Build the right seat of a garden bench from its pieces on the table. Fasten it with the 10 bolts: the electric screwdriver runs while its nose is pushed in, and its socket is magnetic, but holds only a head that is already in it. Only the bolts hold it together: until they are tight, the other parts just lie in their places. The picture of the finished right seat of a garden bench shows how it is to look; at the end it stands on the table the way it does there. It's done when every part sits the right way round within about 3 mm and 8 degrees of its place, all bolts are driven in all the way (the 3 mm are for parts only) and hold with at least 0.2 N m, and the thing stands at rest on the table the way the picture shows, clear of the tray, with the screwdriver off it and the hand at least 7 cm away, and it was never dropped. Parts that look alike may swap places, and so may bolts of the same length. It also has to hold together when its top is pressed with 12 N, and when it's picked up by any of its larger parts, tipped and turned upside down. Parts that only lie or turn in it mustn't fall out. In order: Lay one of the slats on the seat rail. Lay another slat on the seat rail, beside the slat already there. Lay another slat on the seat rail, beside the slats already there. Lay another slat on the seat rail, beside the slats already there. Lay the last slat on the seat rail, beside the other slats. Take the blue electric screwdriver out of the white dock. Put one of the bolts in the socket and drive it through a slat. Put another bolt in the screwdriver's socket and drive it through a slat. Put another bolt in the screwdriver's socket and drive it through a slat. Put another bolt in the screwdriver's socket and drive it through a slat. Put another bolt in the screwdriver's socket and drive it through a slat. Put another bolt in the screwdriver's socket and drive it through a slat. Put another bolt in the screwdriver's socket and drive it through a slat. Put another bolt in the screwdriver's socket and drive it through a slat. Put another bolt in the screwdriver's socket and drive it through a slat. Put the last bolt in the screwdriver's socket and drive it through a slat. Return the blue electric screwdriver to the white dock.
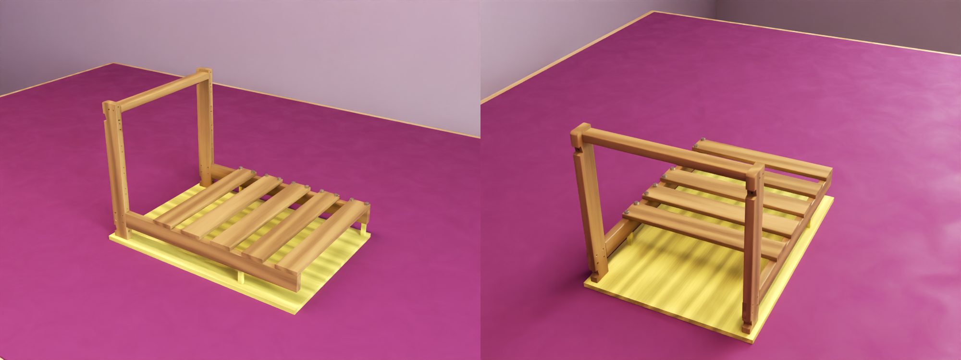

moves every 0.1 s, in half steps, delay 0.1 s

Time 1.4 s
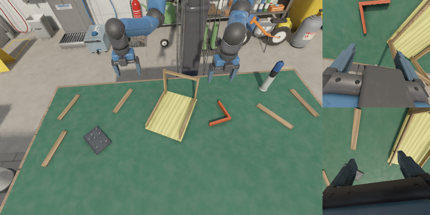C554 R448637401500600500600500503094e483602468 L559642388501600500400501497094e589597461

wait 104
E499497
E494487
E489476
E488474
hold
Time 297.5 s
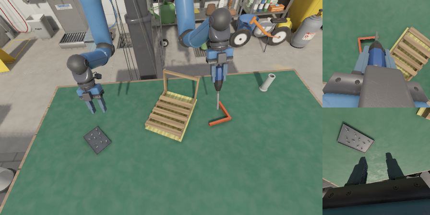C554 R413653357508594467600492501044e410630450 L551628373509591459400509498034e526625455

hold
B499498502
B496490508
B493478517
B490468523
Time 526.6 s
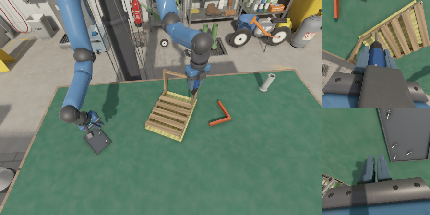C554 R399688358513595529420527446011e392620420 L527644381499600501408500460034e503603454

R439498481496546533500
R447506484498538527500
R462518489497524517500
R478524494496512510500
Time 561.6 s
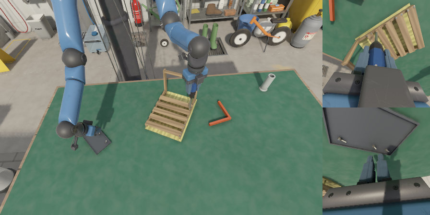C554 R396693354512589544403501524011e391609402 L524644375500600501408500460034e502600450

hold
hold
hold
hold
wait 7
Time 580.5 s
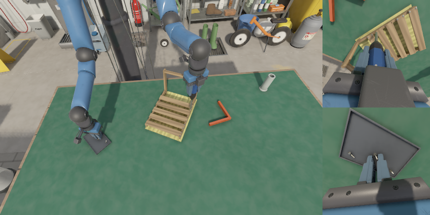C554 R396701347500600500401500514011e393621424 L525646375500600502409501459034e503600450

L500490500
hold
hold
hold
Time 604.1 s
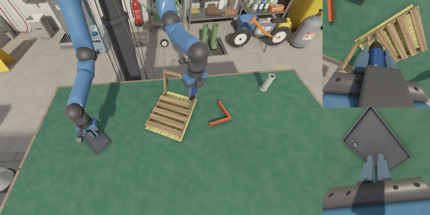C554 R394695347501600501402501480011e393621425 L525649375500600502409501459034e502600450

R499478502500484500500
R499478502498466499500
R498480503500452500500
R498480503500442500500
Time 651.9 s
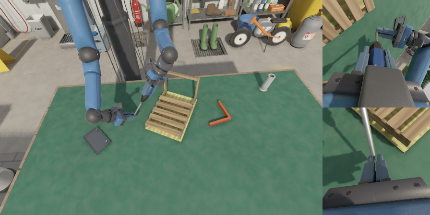C554 R446689371562569538552500415008e397620423 L467658384445577468434436461034e488622482

R486486492497500501503 L504496500
R479486485491496499500 L513492498501500498500
R472490476480492502500 L525482494502500492500
R467498466465484504500 L542472488506502487500
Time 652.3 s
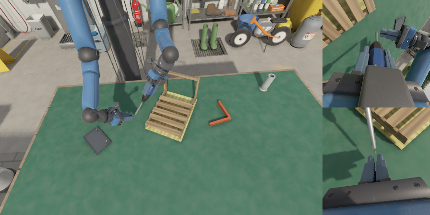C554 R442687368561571536554496416011e397621423 L469657384446578468433437460034e489621482

R461502460452478506500 L560462483509504482500
R460502459448474508500 L574454479513504475500
R459502463449472511500 L581454479514506469500
R459502463449470514500 L586456478515506467500
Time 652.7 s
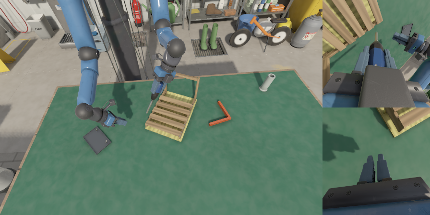C554 R433687360552583518568472432011e395622427 L483649380459588477423453458034e492617472

R461502464450470516500 L591462478516506465500
R463498465451470519500 L595472476519506465500
R464498466453468523500 L598482473518506467500
R464500466456468527500 L598490473516506470500
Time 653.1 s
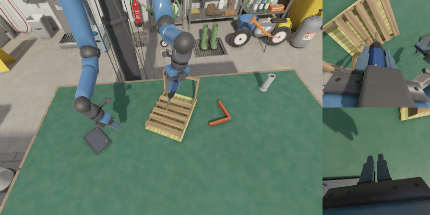C554 R425687352539592495585462464011e394624433 L503642375482598491412480457034e496607457

R464500464457468528500 L589496477513506475500
R461498464461466530500 L573500481509504482500
R460498462461466533500 L551504486506502487500
R457500462465468535500 L526512495
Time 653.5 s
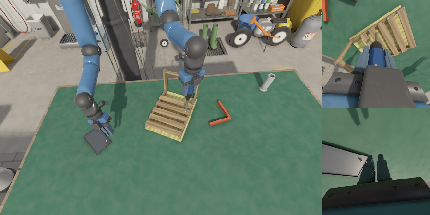C554 R416687343523594473597476498011e394625438 L521642370498600500409499459034e501597447

R459504463471474532500 L510514499
R468512471479482522500 L501508503
R480522483487490513500
R490524494
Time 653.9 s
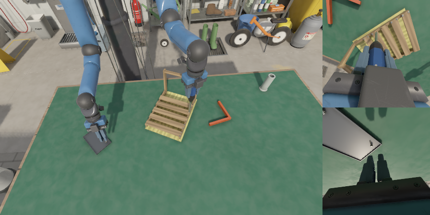C554 R409690336510590459598497519011e394625440 L523644370500600501409500459034e502595446

R497520498499500502500 L500498500
R500510500
hold
hold
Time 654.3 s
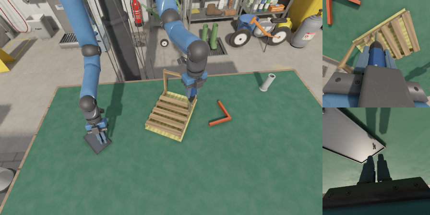C554 R408693335509590457598499519011e394625439 L523645370500600501409500459034e502595446

hold
hold
hold
hold
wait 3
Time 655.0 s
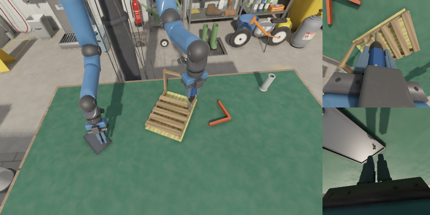C554 R408693335509590458598499519011e394625439 L523644370500600501409500459034e502595446

hold
hold
hold
hold
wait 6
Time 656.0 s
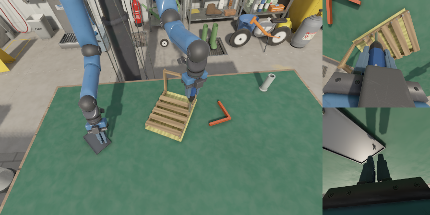C554 R408693336509590457598499519011e394625439 L523644370500600501409500459034e502595446

hold
hold
hold
hold
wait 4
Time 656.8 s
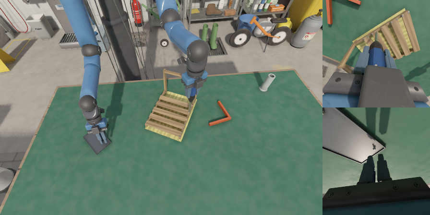C554 R408693336509590458598499519011e394625439 L523644370500600501409500459034e502595446

hold
hold
hold
hold
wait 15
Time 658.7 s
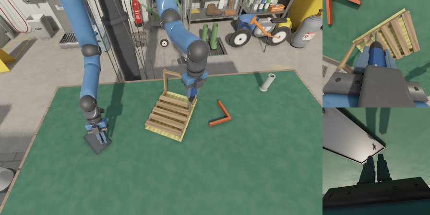C554 R408693335509590458598499519011e394625439 L523644370500600501409500459034e502595446

hold
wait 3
R499500502
R498506503500498500500 L499502502
R497514505500494500500 L498512503
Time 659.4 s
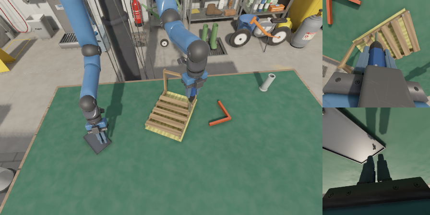C554 R408694336509590457598499519011e394625439 L523645370500600501409500459034e502595446

R498518503499494502500 L497514505
R499520502499494502500 L499510502
R501518498 L500506500
R500514496500500500497 L500504500
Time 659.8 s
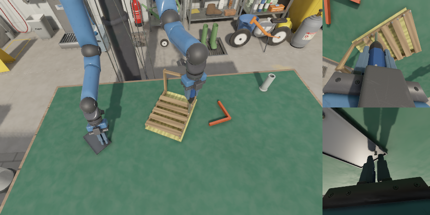C554 R408698336510590458597500524011e394625439 L523648370500600501409500459034e502596447

R499508497 L499502502
L499500502
R500500500500500500507
R500500500500500500497
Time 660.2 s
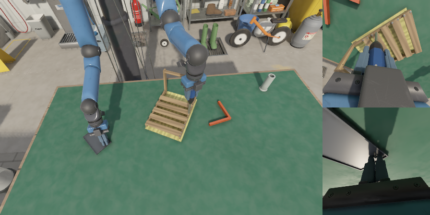C554 R408700335510590458597500523007e394625437 L523649370500600501409500459034e502597447

hold
hold
R499500502500500500497
hold
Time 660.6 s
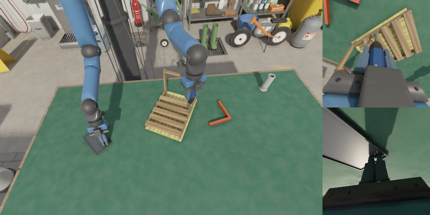C554 R408700335510590458597500523006e394625437 L522649370500600501409500459034e502597447

R499494502
R500484500
R500482500502488501500
R499488502503472502500
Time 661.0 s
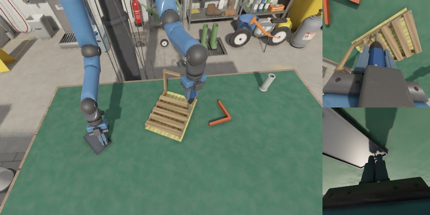C554 R408698335511590458597500525006e394625438 L523649370500600501409500459034e502597447

R496494502504458500500
R497498501504448500500
R497498501502444501500
R498498503500442500500
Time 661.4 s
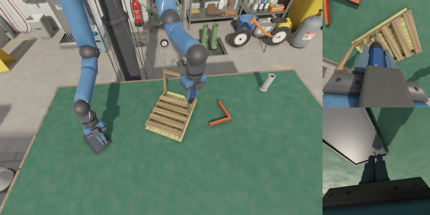C554 R408697336523591466583500556006e393624434 L523649370500600501409500459034e502597447

R497498505499442497500
R497498505498444496500
R497500505498456496500
R496504502499472497500
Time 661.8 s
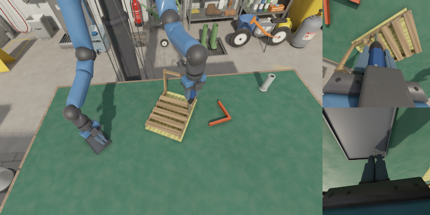C554 R407696336537590478553499585006e391622428 L523649370500600501409500459034e502597447

R497510501498486499500
R499514502498494499504
R501512503
hold
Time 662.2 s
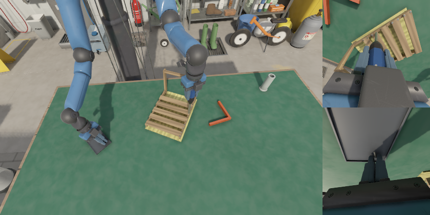C554 R407699337540589481544499590006e389621424 L523649370500600501409500459034e502597447

hold
R499498502
R496492502
R493484503
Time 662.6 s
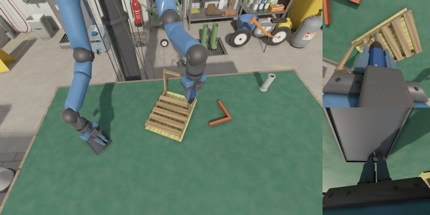C554 R407699337540590481544499590010e389621424 L523649370500600501409500459034e502597447

R492482505503506499500
R492484505507514500500
R493490503514530499500
R496496502523544497500
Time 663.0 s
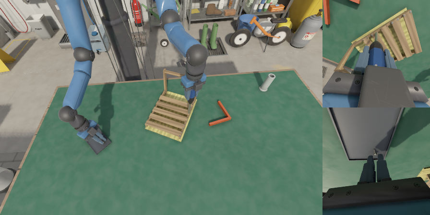C554 R405696337539590481551496586010e389622426 L522649370500600501409500459034e502597447

R496500502525552497500
R497498501523554497500
R497498501523554497500
R498498503523556497500
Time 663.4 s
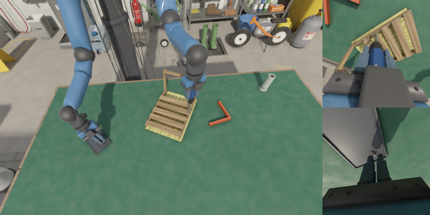C554 R404696338533593484580481557010e390621425 L523649370500600501409500459034e502597447

R498498503522556499500
R496498502522556499500
R496498502522556499500
R496500502519556500500
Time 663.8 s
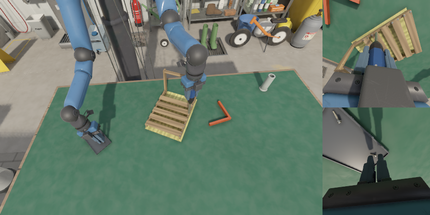C554 R404695338528595486595474515010e391621424 L523649370500600501409500459034e502597447

R496500502519556500500
R496498502519556500500
R497496501516558500500
R497498501515558502500
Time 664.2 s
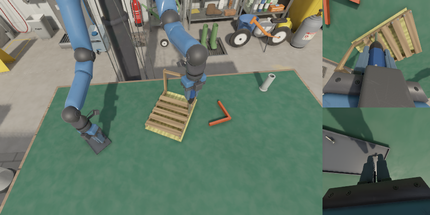C554 R403695338522597490592476470010e391621423 L523649370500600501409500459034e502597447

R498498503515558502500
R497498505515558502500
R496498502512558503500
R497498501512558503500
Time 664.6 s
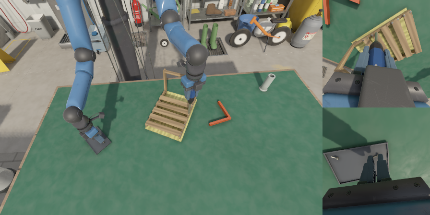C554 R402695339516598492570483430010e392620422 L523649370500600501409500459034e502597447

R498498503512558503500
R496500502511558505500
R497500501510558504500
R497498501509558505500
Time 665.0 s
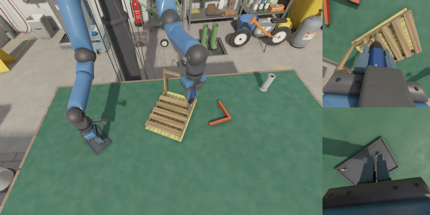C554 R402695339510599496533492406010e393620421 L523649370500600501409500459034e502597447

R496498502509560505500
R496498502509560505500
R498498503506558506500
R498496503505558508500
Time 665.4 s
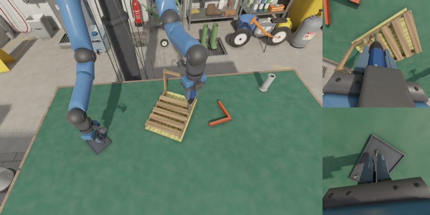C554 R401695339505600499488499401010e394619419 L523649370500600501409500459034e502597447

R496496502504550505500
R496498502502534504500
R496500502501520503500
hold
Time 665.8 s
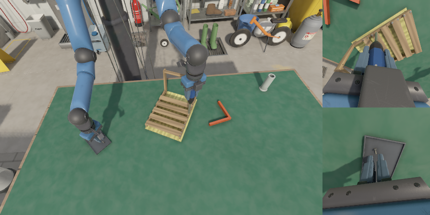C554 R401695340501600500457501410010e395618418 L523649370500600501409500459034e502597447

R500498500
hold
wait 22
R502504501500500500503
R502512501
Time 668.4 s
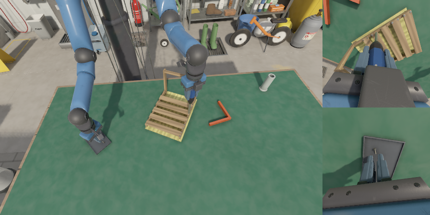C554 R401695340500600500456500410010e395618418 L523649370500600501409500459034e502597447

R502518501502502501500
R501522503502502501497
R499520502
R500516500
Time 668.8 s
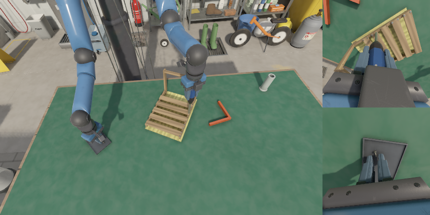C554 R401699340500600501455501411013e395618416 L523649370500600501409500459034e502597447

R500510500
hold
hold
hold
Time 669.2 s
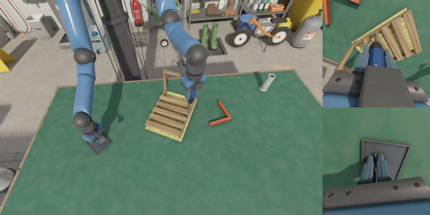C554 R401701340500600501455501411010e395617415 L523649370500600501409500459034e502597447

R500500500500500500497 L500498500503500499500
hold
R500500500500500500497
hold
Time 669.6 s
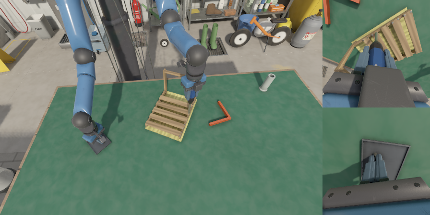C554 R401701340500600501455501411004e395617415 L523649370500600502409501459034e502596446

R499496502
R499486502
R498478499
R500476500500500500507
